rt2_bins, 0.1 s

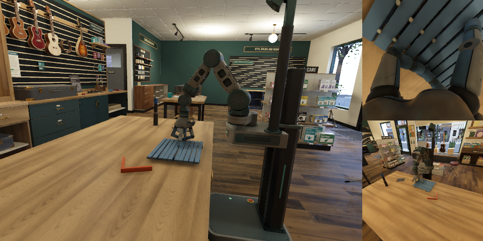R 440 107 14, 1 12 -99, 100 -2 1, 0, tips 0 -6 127, 116 0 145, 0 7 127, -119 0 142. Base. Camera 289 1224 398, 14 -97 -21, -99 -15 4

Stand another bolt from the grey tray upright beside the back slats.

0 128 128 128 128 128 128 255 128 127 128 128 128 128 128 130 128 128 128 128 128 128 128
